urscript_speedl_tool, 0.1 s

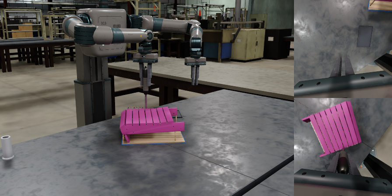R -11 340 1670, 0 100 0, -90 0 43, 30. L 305 402 1975, 0 100 0, -97 0 -24, 12. Base. Camera 582, 0 24 97, 100 1 0

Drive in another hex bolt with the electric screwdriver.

speedl(in_tool([0.000, 0.000, 0.000, 0.00, 0.00, 0.00]), a=5) # right
rq_move(254) # right
speedl(in_tool([0.000, 0.000, 0.000, 0.00, 0.00, 0.00]), a=5) # left
rq_move(231) # left
set_base([0.000, 0.000, 0.00])
